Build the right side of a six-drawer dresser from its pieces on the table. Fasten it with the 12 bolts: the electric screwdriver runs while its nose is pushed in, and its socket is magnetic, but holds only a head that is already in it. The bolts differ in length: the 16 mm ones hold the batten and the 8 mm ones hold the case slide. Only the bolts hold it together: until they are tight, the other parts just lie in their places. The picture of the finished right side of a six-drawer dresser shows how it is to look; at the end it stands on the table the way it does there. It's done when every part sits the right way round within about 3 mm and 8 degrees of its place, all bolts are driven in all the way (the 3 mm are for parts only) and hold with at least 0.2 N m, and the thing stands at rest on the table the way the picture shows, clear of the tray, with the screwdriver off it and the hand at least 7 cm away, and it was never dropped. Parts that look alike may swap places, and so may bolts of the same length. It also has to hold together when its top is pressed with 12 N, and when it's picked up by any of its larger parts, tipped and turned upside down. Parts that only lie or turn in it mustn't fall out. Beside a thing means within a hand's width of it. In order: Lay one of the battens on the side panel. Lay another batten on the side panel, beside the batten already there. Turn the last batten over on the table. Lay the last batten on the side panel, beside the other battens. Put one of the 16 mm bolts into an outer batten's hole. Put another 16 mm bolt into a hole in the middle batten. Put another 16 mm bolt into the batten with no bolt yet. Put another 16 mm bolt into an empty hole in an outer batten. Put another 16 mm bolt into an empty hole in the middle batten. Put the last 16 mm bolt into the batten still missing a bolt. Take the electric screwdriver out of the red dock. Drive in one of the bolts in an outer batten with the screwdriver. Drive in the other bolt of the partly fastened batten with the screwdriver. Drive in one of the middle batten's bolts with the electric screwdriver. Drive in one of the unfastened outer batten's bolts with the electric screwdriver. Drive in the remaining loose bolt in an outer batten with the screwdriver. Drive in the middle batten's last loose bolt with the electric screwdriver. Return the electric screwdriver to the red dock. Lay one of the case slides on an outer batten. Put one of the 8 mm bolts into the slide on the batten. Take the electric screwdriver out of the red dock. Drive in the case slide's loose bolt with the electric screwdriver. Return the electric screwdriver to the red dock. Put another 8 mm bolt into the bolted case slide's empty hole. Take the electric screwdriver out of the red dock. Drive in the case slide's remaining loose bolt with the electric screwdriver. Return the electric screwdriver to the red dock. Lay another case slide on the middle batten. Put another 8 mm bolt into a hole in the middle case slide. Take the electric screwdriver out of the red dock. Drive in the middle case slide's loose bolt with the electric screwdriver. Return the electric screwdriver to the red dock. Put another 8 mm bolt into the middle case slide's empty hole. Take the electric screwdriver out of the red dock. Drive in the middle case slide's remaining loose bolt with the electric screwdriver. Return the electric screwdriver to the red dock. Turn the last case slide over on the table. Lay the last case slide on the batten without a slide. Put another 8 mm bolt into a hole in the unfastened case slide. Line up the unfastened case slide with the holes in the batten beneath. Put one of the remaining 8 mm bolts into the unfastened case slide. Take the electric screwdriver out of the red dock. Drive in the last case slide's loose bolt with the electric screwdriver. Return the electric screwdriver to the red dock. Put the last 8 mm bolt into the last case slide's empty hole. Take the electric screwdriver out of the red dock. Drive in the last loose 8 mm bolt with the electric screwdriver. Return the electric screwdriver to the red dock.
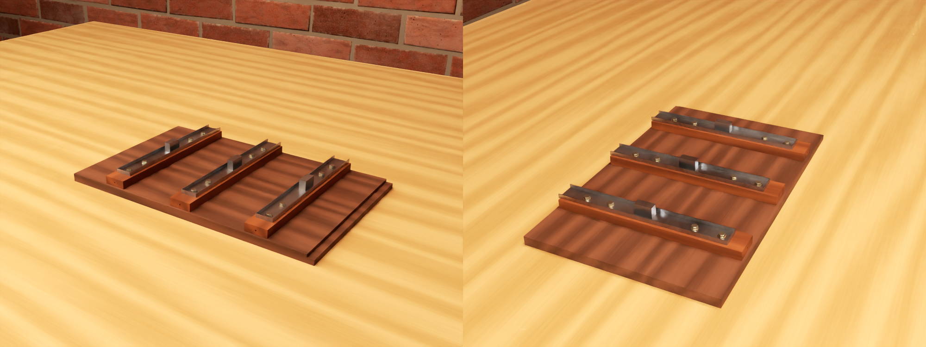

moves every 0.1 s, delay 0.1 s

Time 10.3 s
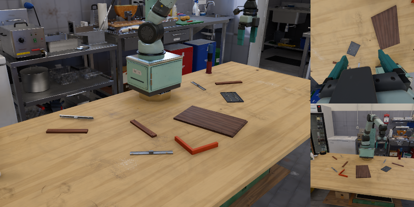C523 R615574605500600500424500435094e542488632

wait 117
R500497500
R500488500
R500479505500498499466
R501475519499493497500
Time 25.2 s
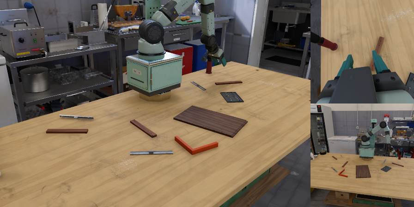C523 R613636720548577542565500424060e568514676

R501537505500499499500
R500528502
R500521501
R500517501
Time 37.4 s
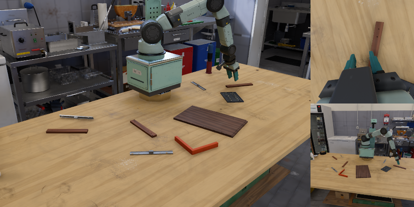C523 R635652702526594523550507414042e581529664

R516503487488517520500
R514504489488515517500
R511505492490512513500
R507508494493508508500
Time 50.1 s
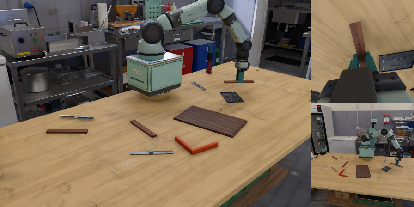C523 R635649679500600500504500400025e582532665

R478496456500517500500
R476497456500518500500
R475498458500519501500
R474498459500519501500
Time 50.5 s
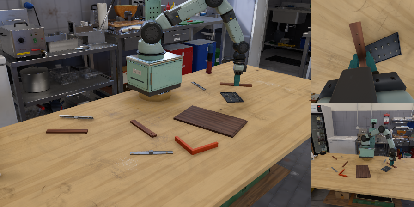C523 R623648658500600500473500404025e578521653

R471499459499520500500
R470499459499520500500
R471501462500520501500
R470502462500521501500
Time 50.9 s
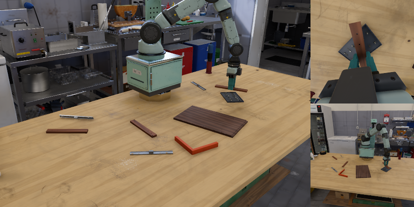C523 R611648640500600500446500416025e574516644

R470502465500521500500
R469502466500522500500
R468501465500523500500
R467499464500524500500
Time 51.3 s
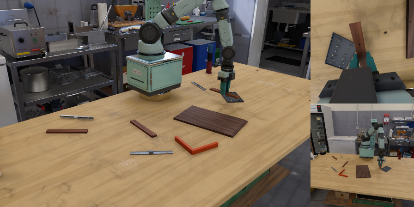C523 R597648625500600500421500439025e571513634

R468498467500524500500
R468499470500524501500
R469500472500524501500
R469501471499525500500
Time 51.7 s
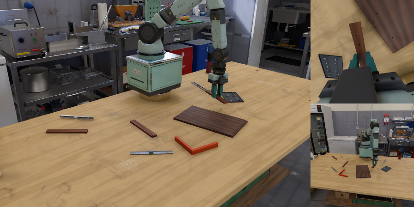C523 R583648611500600500404500472025e565510622

R469501471499525500500
R469500472500526500500
R469500474500526500500
R469500475500527500500
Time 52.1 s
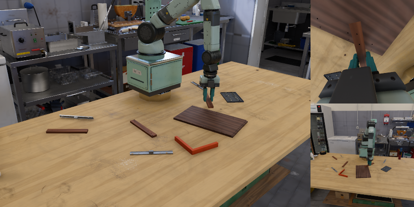C523 R570648599500600500401500510025e558509610

R470501475500527500500
R472504474500526500500
R475507476500523501500
R478510481500520501500
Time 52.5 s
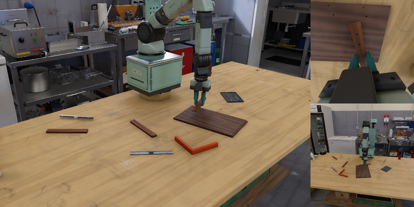C523 R557650588500600500412500547025e550510598

R485512488500514500500
R492514493500508500500
R497513496
R498511498
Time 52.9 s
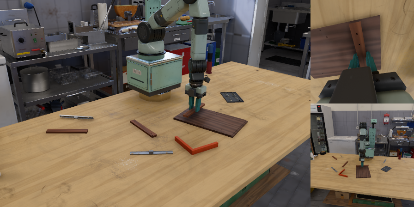C523 R553655584499600500420499559025e548516591

R499507499
hold
hold
hold
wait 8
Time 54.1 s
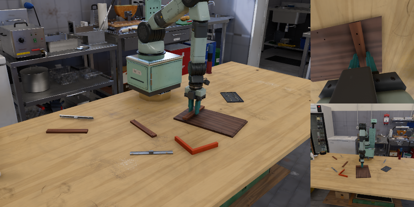C523 R553657584499600500419499559025e547517590

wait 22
R500501500500500499500
R500502500
R500502500500500499500
R500502500
hold
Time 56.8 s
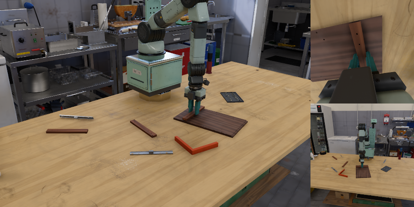C523 R553658584501600500420500559025e546518588

R500501500
hold
hold
R500501500
hold
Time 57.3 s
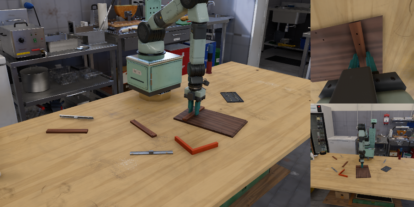C523 R553658584501600500419501559025e546519588

R500501500
R500501500
hold
R500501500
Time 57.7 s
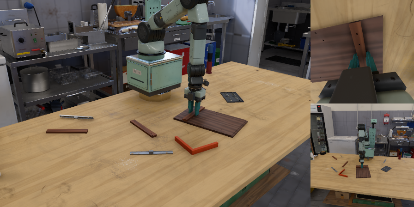C523 R553659584501600500420501559025e546519587

hold
hold
hold
hold
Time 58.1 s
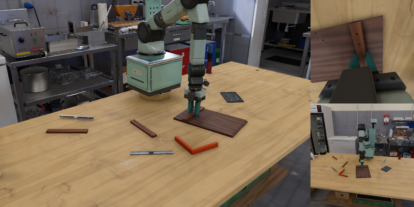C523 R553659584501600500420501559025e546519588

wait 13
R500501500500500500517
hold
hold
hold
hold
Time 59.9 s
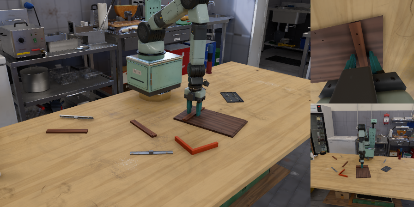C523 R553659584501600500420501559042e546519588

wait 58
R500496500
R499486500
R494477496499502500518
R482475484496504500500
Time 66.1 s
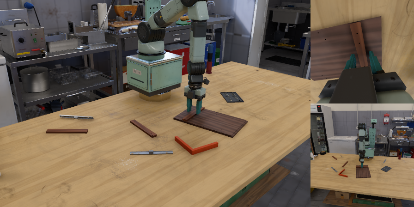C523 R552654583501600499420501560042e545514591

R471477474493506501500
R461485468492508502500
R456493467491509503500
R453497467491509504500
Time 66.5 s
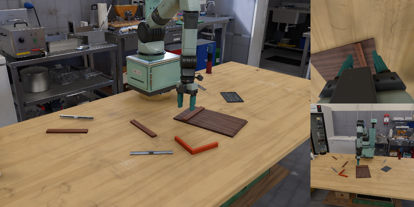C523 R536647570498599488427507568060e535508589

R455499469492509504500
R453500469492509505500
R454501472492508506500
R450500472493509506500
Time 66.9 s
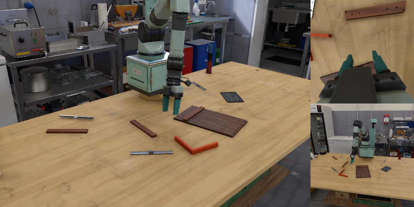C523 R518646559490597478435510575060e528509585

R450500474494508506500
R448500476495508507500
R448500478495508507500
R447500481496508507500
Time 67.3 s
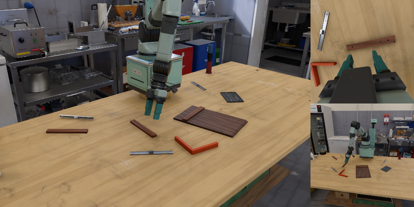C523 R493647546476593472445511583060e520513578

R446500484497508508500
R445499485497507508500
R446497487497507507500
R445498491498507507500
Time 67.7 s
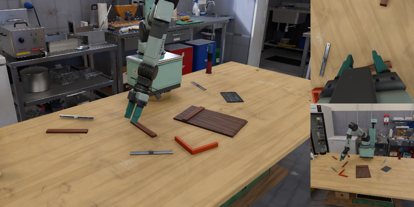C523 R469646540463588471454509588060e514518573

R445499493499507507500
R445499494499507507500
R445499494499507508500
R445501494500507507500
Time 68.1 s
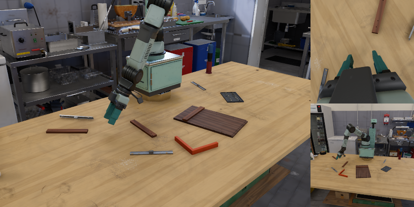C523 R445646537451583474462506592060e508524568

R446503495501506507500
R444504498501506507500
R446506500501506506500
R456508501501505505500
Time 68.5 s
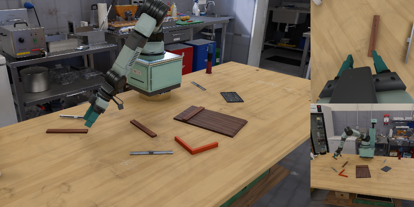C523 R421647536441579481471501596060e500535563

R468511502501503504500
R481513502500502502500
R490512502
R497507501
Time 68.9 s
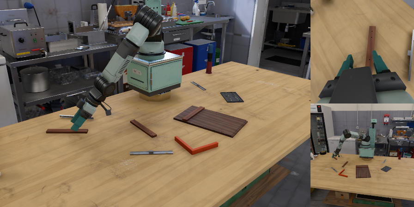C523 R412652536438577484474500597060e495542561

hold
hold
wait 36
R500500500500500500482
R499497501500501497500
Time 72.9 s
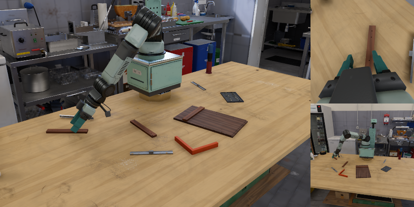C523 R412653537438577483474500597060e494543561

R497494502501502493500
R493496504502505487500
R491499506502507480500
R489500507502508476500
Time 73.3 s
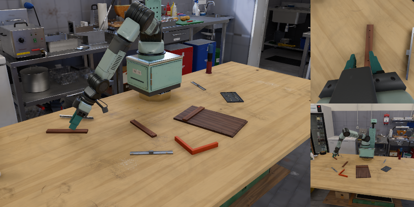C523 R409652538453587489481502598042e480535565

R489501507503508475500
R488501507503509476500
R489501507503509477500
R492503506503507481500
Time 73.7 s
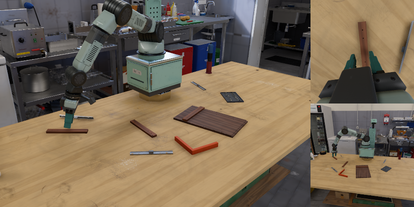C523 R404652541485599498495502600042e458534573

R494505504502505486500
R496509502501503491500
R498510502500502496500
R500507501
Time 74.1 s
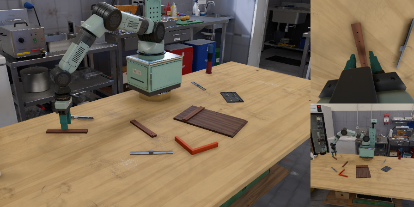C523 R402656543499600500500500600042e450539576

R500503500
hold
hold
hold
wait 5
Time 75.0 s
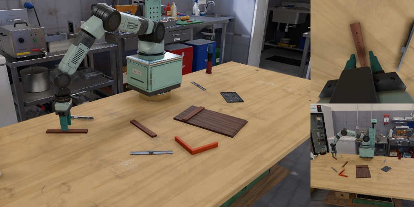C523 R402656543499600500501500600042e450540576

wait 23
R500501500
R501506499500500499500
R502511498
R502511498
R501508499
